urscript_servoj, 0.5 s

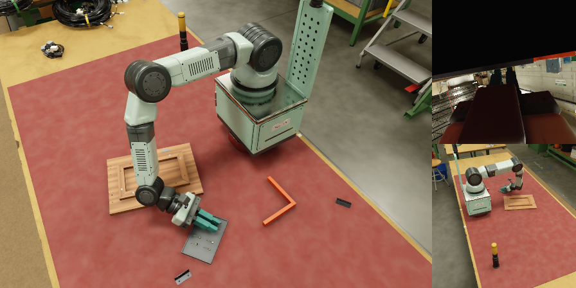R joints 0 80 21 89 39 57 27, 332 257 783, -58 69 -44, -77 -64 0, 13. Camera 552 655 1690, -33 -57 -76, -86 51 -1
servoj([-0.0062, 1.3911, 0.3710, 1.5552, 0.6773, 0.9909, 0.4626])
rq_move(220)

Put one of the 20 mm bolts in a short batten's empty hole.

servoj([-0.0055, 1.3950, 0.3692, 1.5504, 0.6758, 0.9920, 0.4620])
